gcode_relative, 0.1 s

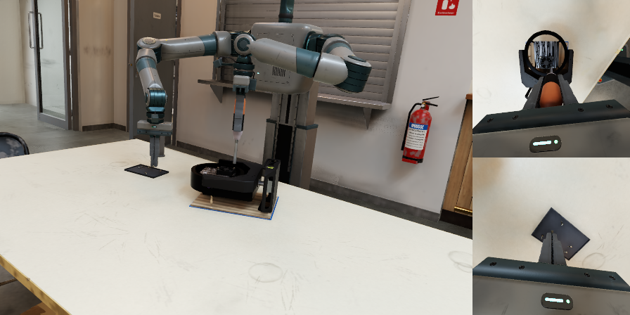R 622 -191 39, 0 0 -100, 63 -78 0, 2. L 605 191 252, 0 -1 -100, -84 -54 0, 35. Base. Camera 1597 917 475, -78 -57 -26, -60 79 8

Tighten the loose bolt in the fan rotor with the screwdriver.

T1 G91 G1 X0.3 Y0.1 Z0.5 A0.0 B0.0 C0.0 S0.0
T2 G91 G1 X5.6 Y-2.1 Z6.2 A0.0 B0.0 C0.0 S25.4
